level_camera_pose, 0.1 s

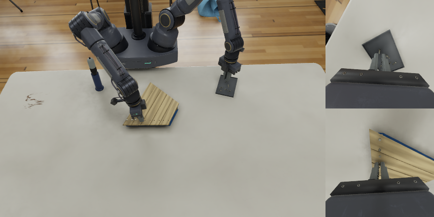R -137 961 729, 15 99 1, -10 0 100, 6. L 311 971 998, 0 100 0, 63 0 -78, 9. Base. Camera 1011, -3 77 63, 100 4 0
R466740432515599501490500600006 L578743500500600500563500422009 B500500500

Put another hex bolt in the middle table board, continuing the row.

R466740432515599501491500600000 L578744500500600501563500422010
